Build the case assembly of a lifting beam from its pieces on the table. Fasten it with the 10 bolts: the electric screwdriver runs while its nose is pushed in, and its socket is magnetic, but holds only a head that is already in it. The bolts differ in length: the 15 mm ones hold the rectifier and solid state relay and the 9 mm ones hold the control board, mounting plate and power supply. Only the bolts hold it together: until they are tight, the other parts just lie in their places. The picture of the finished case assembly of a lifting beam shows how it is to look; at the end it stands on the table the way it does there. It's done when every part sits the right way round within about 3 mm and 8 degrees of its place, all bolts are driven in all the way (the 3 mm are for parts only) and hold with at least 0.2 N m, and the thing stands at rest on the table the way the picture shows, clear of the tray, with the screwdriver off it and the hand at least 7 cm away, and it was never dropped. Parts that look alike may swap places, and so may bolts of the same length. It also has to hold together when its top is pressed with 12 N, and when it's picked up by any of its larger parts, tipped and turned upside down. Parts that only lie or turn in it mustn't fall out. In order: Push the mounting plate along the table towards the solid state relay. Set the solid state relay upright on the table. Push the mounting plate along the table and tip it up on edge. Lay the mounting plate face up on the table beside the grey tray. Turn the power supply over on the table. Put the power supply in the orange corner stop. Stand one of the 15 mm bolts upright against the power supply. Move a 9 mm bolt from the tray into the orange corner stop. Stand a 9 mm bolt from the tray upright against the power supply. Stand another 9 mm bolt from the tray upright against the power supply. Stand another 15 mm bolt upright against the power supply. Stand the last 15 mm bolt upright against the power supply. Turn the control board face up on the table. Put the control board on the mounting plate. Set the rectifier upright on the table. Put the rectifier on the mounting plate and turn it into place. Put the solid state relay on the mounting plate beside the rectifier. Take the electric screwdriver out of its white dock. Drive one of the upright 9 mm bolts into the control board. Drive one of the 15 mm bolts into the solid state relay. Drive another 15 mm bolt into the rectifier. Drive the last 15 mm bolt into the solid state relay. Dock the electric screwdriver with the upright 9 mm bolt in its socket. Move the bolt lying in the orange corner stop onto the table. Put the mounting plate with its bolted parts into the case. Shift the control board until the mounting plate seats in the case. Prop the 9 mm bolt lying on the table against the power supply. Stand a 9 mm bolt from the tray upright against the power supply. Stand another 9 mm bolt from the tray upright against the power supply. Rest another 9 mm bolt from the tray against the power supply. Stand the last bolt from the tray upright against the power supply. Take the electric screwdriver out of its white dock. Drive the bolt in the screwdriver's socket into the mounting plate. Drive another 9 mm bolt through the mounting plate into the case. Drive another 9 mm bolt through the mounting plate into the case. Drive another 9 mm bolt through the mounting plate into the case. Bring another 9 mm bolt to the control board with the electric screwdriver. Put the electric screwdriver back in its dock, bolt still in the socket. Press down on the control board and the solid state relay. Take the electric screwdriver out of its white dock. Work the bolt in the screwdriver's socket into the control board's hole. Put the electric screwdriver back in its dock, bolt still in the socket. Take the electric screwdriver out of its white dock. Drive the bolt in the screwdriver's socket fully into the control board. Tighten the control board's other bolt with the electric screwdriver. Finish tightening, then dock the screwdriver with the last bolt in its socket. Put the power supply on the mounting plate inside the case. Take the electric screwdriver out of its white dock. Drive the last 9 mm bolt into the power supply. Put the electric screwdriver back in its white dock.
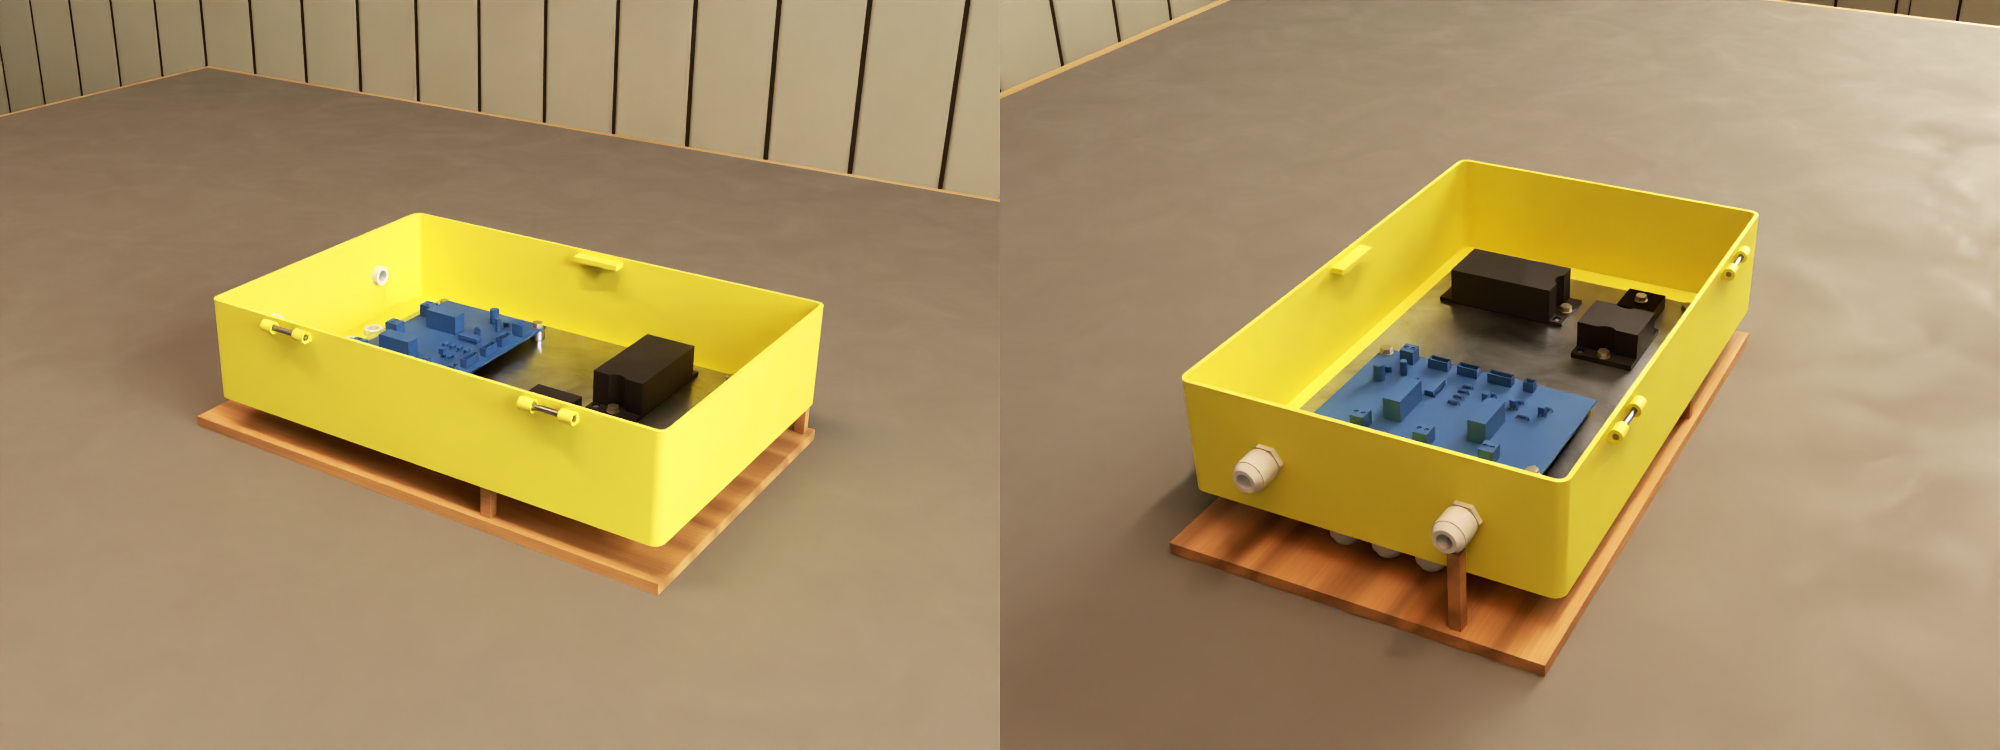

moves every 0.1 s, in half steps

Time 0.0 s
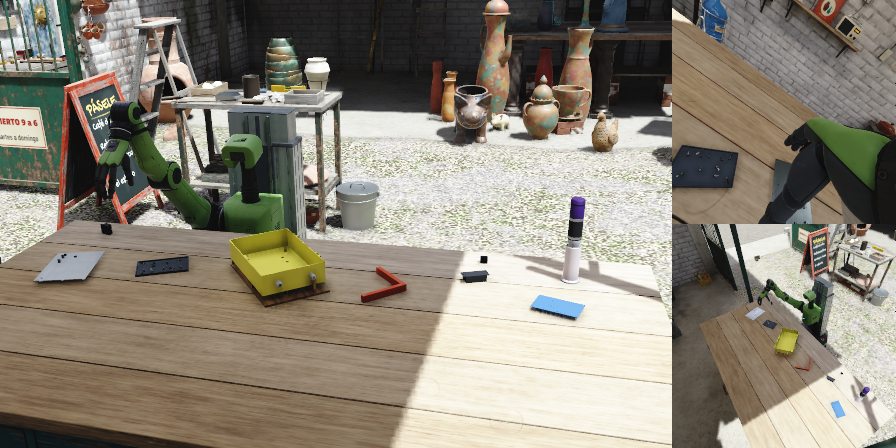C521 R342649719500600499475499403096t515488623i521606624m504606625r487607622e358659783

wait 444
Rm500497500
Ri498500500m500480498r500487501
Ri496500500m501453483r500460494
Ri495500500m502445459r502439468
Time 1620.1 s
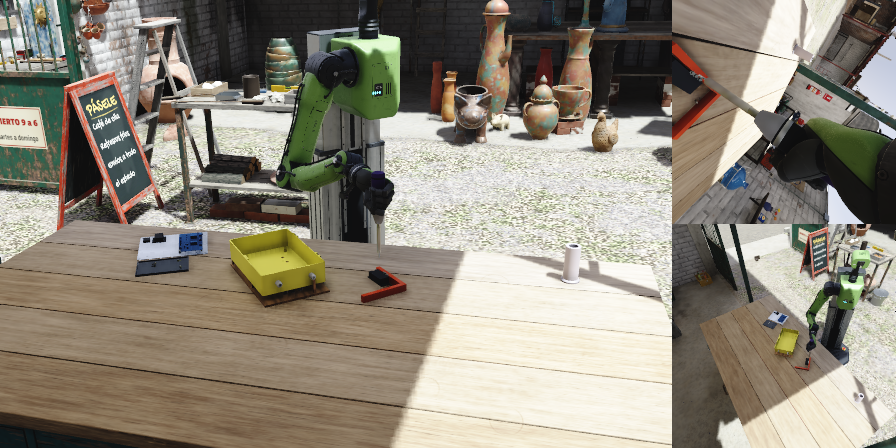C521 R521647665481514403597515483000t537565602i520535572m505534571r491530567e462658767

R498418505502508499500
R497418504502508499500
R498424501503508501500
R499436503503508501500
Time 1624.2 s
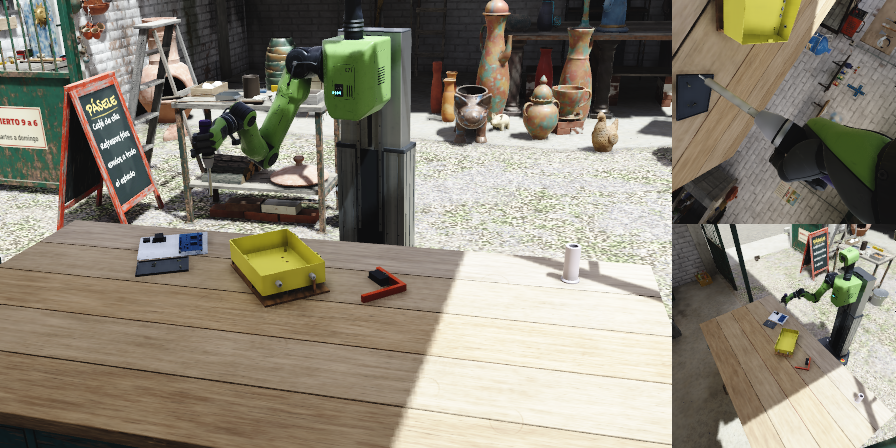C521 R388625735406514470532515406000t536565602i519535572m505534571r491530567e433655827

R506502499r498513484
hold
hold
Rt497508495
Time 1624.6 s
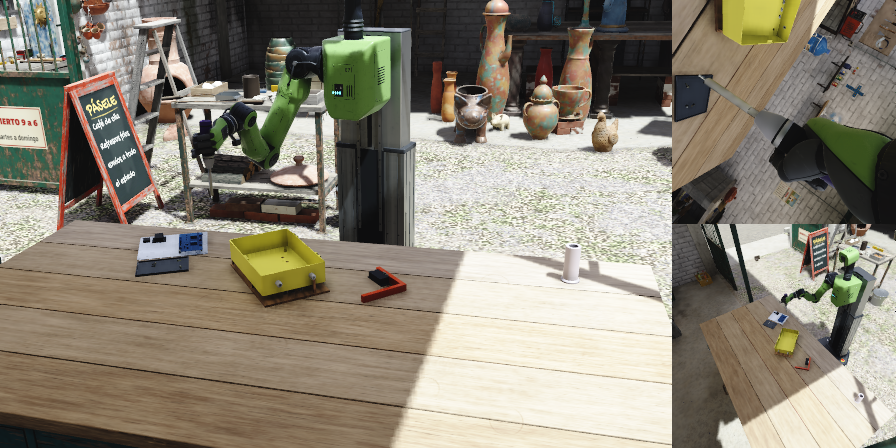C521 R388625734406514470532515407000t536565602i519535572m505534571r491530567e434655827

R503500501501500497500
R501498502
hold
hold
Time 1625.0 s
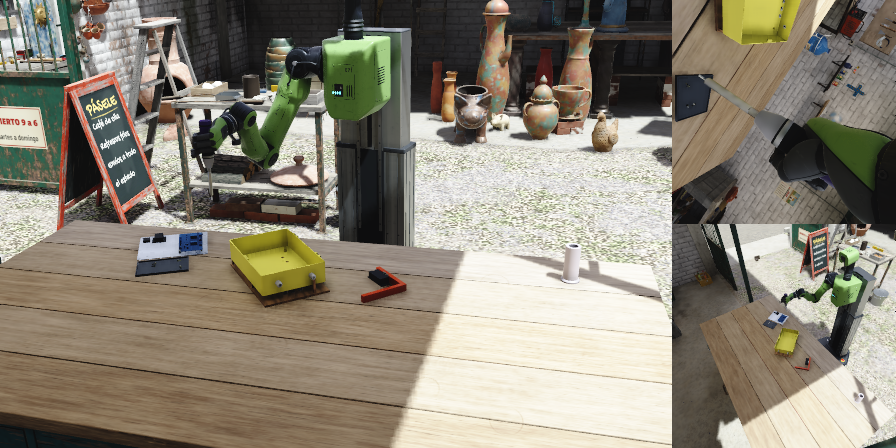C521 R388625735406514470532515406000t536565602i519535572m505534571r491530567e433655827

R499500498
R481502493502502499500
R457504489504506500500m501510484r499513484
R435510489504510500500
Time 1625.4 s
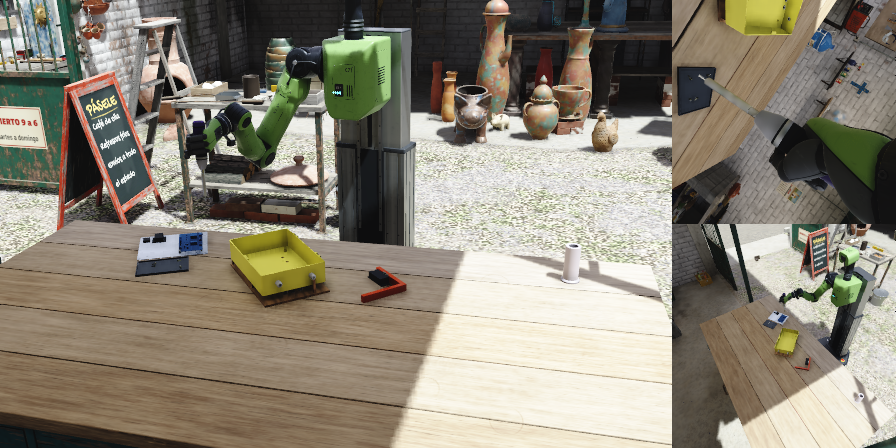C521 R382625733405513473529517406000t536565602i519535572m506534571r491530567e431654826

R421514491506512499500
R412520497506514499500
R406524502506514499500
R406530511506512499500
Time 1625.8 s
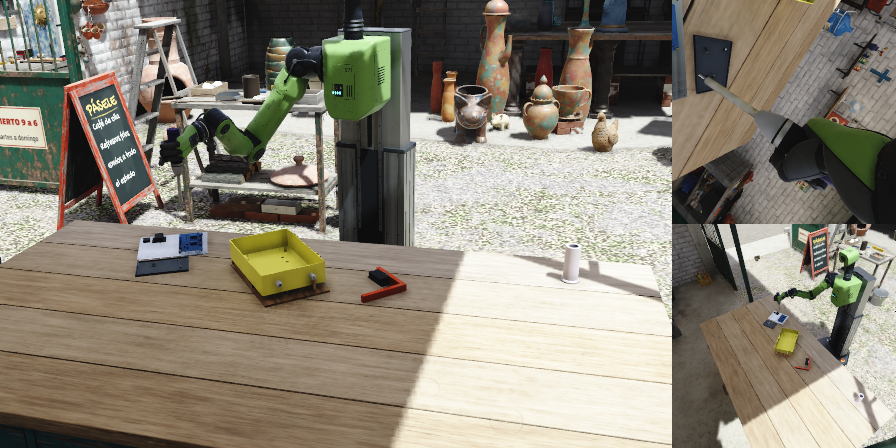C521 R362629733402514483519521404000t536565602i519535572m506534571r491530567e423648825

R409536519504512500500m500510484
R417544526504510500500
R425550529504508500500i503508483
R438558527
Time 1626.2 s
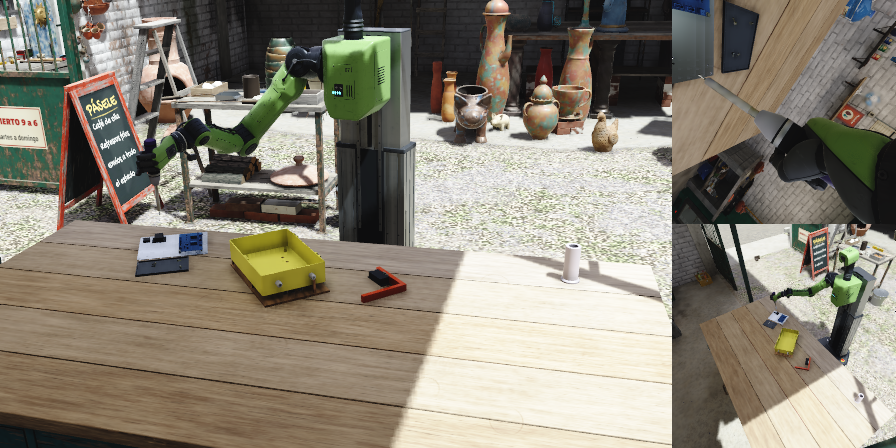C521 R344639738401513490513524404000t536565602i520535572m506534571r491530567e417644829

R453560522504500498500
R469558515m499510484
R484552508502496499500
R497544504t498508495
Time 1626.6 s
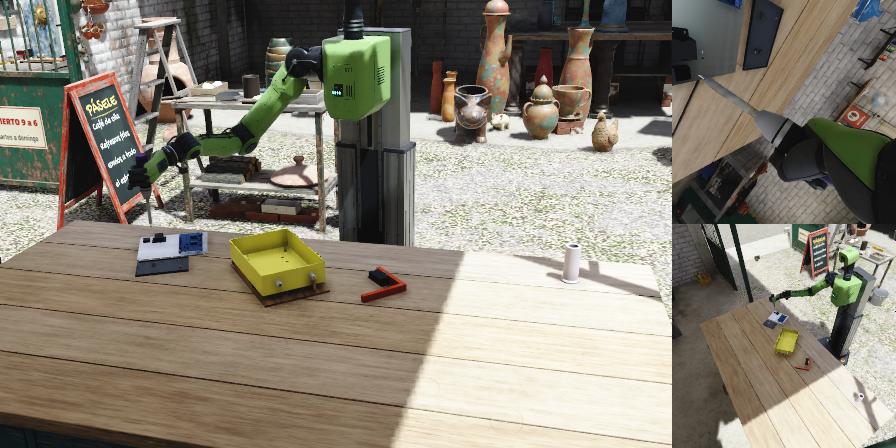C521 R337650741401513489514525404000t537565602i520535572m505534571r491530567e416643831

R503534501501496497500
R506524499499496498500i502508484
R506520499
R506512499
